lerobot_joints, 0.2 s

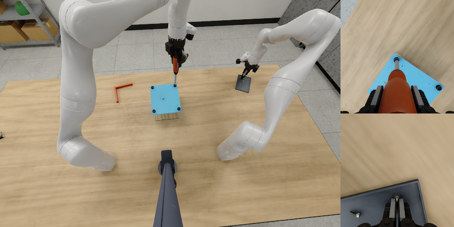R joints -35 56 -16 74 16 53 65, 582 -600 29, 0 0 -100, 75 -66 0, 2. L joints 39 39 -14 51 8 89 4, 467 -84 307, 1 -1 -100, -81 -59 0, 37. Camera -96 -5 807, 47 -4 -88, -8 -100 0
{"right_j1.pos": -35.4, "right_j2.pos": 55.6, "right_j3.pos": -15.7, "right_j4.pos": 73.5, "right_j5.pos": 16.2, "right_j6.pos": 53.2, "right_j7.pos": 65.4, "right_grip.pos": 2, "left_j1.pos": 39.5, "left_j2.pos": 39.1, "left_j3.pos": -13.6, "left_j4.pos": 51.5, "left_j5.pos": 8.4, "left_j6.pos": 89.2, "left_j7.pos": 4.0, "left_grip.pos": 43}

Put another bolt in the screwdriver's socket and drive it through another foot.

{"right_j1.pos": -35.3, "right_j2.pos": 55.8, "right_j3.pos": -15.6, "right_j4.pos": 73.5, "right_j5.pos": 16.2, "right_j6.pos": 52.9, "right_j7.pos": 65.4, "right_grip.pos": 1, "left_j1.pos": 39.5, "left_j2.pos": 39.1, "left_j3.pos": -13.6, "left_j4.pos": 51.3, "left_j5.pos": 8.4, "left_j6.pos": 89.3, "left_j7.pos": 4.0, "left_grip.pos": 0}
